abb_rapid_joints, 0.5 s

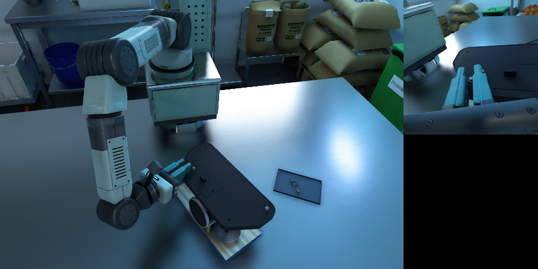R joints 29 73 14 77 22 100 24, 387 -54 911, -61 76 -21, 78 63 0, 13. Camera 883 -114 1517, -70 16 -69, 20 98 2
MoveAbsJ [28.9,73.0,13.9,77.0,22.5,100.2,24.0], vmax, fine, tool0;
g_MoveTo 13.4;

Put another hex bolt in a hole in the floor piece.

MoveAbsJ [23.2,67.6,15.3,77.5,15.8,102.5,22.1], vmax, fine, tool0;
